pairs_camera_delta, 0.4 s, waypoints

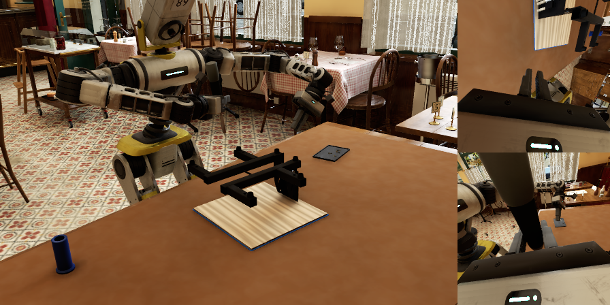R -23 -166 1383, 50 -26 83, 86 11 -49, 29. L 244 -93 1623, -48 87 -12, -76 -48 -43, 10. Base. Camera 690, -4 -93 -37

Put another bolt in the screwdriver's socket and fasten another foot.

R: position x=-55 y=+27 z=-33 rotation rx=-4.5 ry=-1.3 rz=+3.8 grip=-29 | L: position x=+32 y=+3 z=+26 rotation rx=+16.2 ry=-23.1 rz=-2.0 grip=+1 | base forward=+0 left=+0 turn_left=+0.0
